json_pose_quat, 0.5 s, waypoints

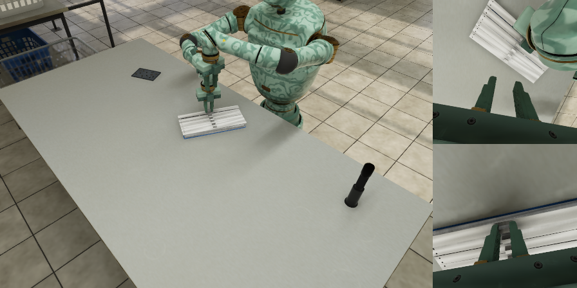R 497 -80 46, 0 0 -100, -89 46 0, 17. L 557 10 253, 0 0 -100, -100 6 0, 30. Base. Camera 1272 824 965, -48 -53 -70, -73 68 -1
{"right": {"position": [0.497, -0.080, 0.046], "rotation": [0.001, -0.519, 0.855, -0.002], "gripper": 0.017}, "left": {"position": [0.557, 0.010, 0.253], "rotation": [0.001, -0.686, 0.727, -0.001], "gripper": 0.030}, "base": [0.000, 0.000, 0.000]}

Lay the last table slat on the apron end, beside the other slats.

{"right": {"position": [0.498, -0.079, 0.040], "gripper": 0.000}}
